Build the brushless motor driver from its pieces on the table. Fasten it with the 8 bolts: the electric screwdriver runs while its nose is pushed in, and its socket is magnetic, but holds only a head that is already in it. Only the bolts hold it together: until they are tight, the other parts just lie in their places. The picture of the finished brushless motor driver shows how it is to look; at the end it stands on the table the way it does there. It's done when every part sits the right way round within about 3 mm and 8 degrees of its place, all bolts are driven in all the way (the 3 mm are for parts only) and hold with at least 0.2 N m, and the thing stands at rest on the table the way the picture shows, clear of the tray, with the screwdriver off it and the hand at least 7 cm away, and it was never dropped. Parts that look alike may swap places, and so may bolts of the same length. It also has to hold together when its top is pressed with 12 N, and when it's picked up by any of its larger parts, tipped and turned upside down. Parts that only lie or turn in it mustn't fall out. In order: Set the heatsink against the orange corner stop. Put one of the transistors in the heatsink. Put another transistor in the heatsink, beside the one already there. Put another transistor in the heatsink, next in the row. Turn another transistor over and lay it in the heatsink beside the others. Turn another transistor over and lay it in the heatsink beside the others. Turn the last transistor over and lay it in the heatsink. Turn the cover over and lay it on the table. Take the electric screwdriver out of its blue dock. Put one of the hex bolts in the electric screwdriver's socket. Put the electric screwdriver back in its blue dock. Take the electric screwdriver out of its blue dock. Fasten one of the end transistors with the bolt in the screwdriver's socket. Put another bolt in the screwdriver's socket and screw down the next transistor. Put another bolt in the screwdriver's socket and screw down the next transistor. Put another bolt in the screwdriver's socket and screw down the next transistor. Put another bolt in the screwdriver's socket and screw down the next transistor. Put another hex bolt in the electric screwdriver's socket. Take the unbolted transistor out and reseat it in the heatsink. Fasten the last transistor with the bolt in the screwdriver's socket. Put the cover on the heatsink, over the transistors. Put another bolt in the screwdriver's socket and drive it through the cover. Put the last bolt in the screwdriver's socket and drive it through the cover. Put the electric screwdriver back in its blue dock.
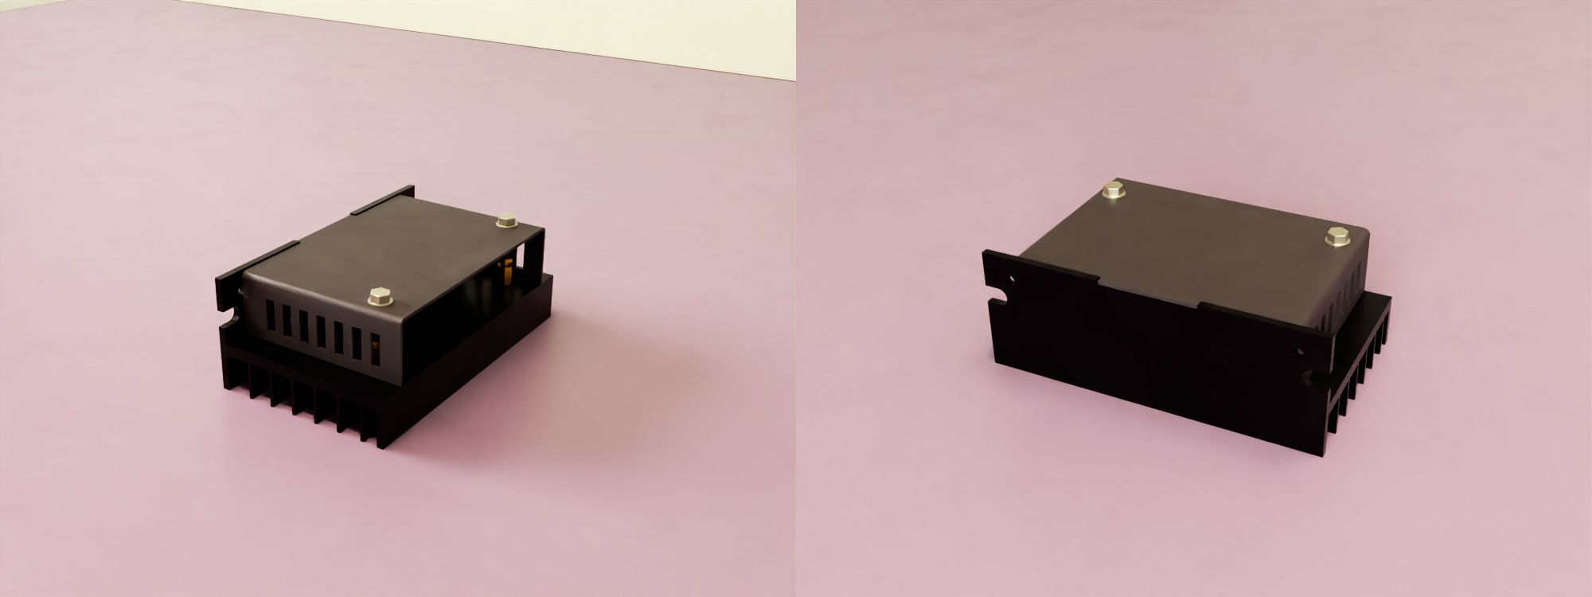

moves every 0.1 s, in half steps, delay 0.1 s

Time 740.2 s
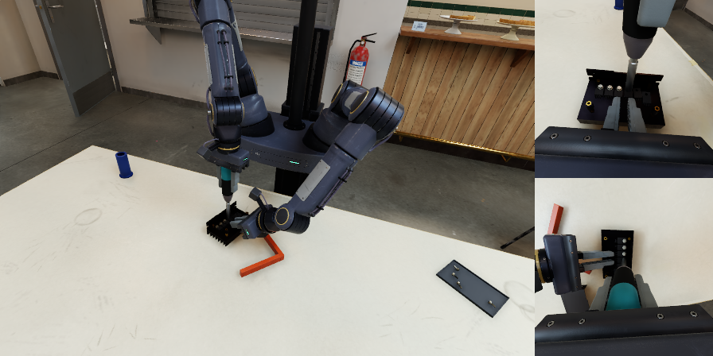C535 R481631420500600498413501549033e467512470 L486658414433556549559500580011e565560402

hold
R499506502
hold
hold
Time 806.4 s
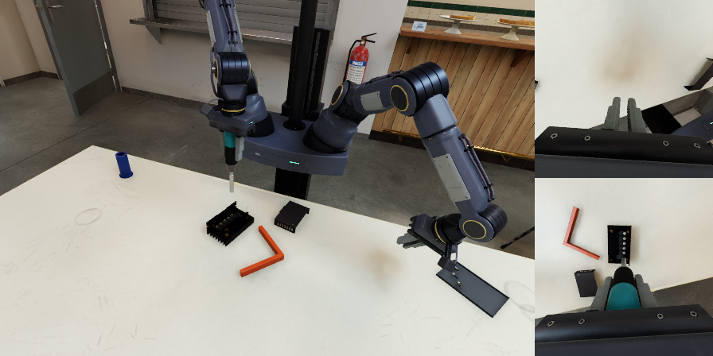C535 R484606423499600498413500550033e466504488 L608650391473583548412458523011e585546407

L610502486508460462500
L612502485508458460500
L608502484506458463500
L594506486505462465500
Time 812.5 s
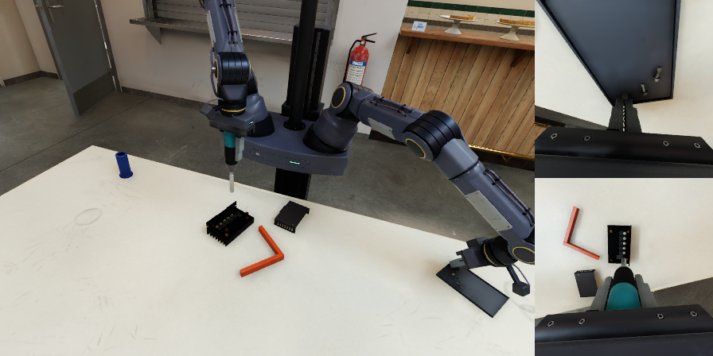C535 R484606423499600498413500550033e466504488 L645664386489588546403500478002e600571402

L501476502
L501464502
L498458501
L496466501
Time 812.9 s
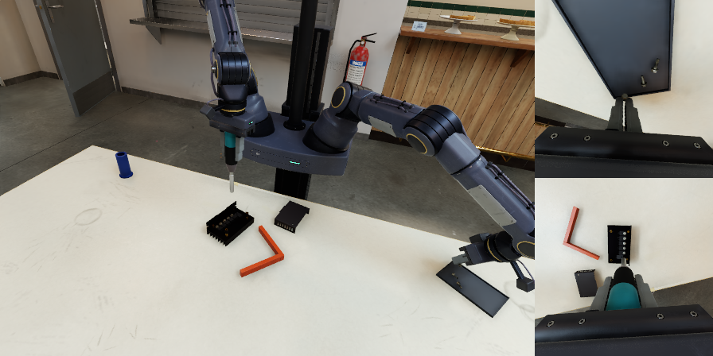C535 R484606423499600498413500550033e466504488 L645658386489588546403500478003e600568403

L499478502
L501488504
hold
hold
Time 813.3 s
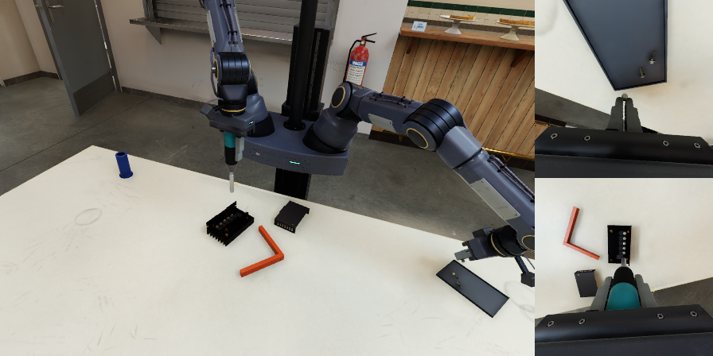C535 R484606423499600498413500550033e466504488 L645655386489588546403500478003e599565403

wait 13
L492496502500502500500
L480492504499506504500
L458488506497516513500
L429486507497530526500
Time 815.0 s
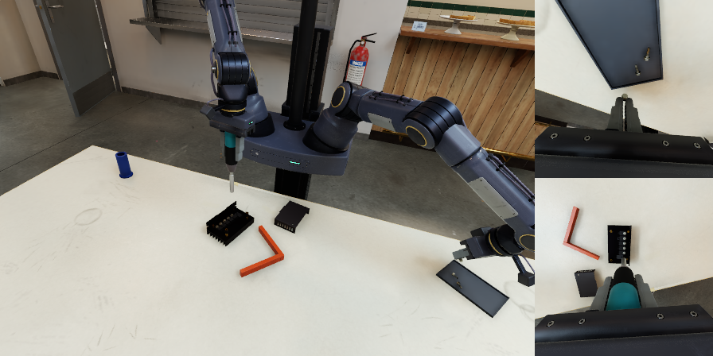C535 R484606423499600498413500550033e466504488 L643654386489588546402498481003e598563403

L402488507493542535500
L388490509492548540500
L379492511492550544500
L380492511490548544500
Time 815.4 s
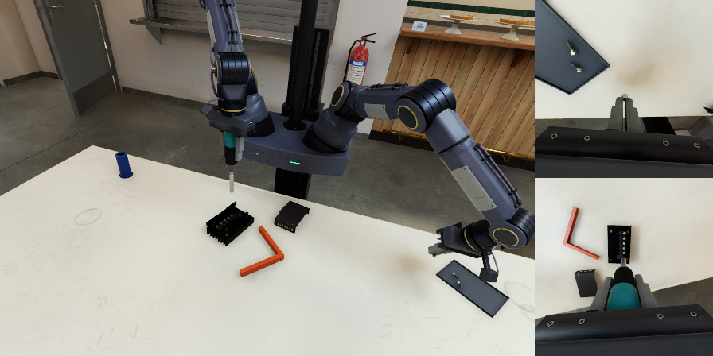C535 R484606423499600498413500550033e466504488 L623652388481586547405473512003e591554404

L382492510487548543500
L384492510485548542500
L382492510485546544500
L384492510483546544500
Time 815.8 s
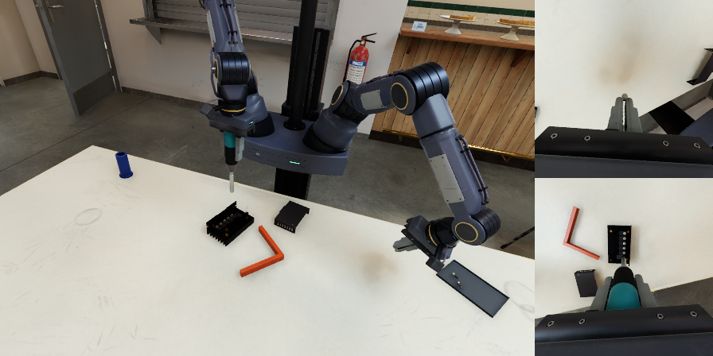C535 R484606423499600498413500550033e466504488 L598651389471583547427449546003e586546407

L385492512481546543500
L387492511479544543500
L382492510479544543500
L382490508477544544500
